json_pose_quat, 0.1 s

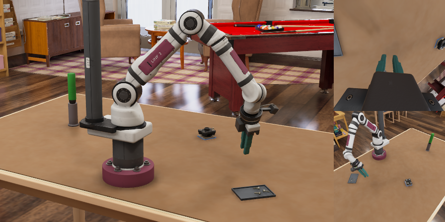R 211 -324 93, 40 21 -89, 64 64 43, 16. Camera -1351 -843 701, 85 44 -28, 46 -89 1
{"arm": {"position": [0.211, -0.324, 0.093], "rotation": [0.143, 0.387, 0.893, 0.180], "gripper": 0.016}}

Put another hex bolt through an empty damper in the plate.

{"arm": {"position": [0.189, -0.343, 0.086], "rotation": [0.096, 0.448, 0.876, 0.153]}}
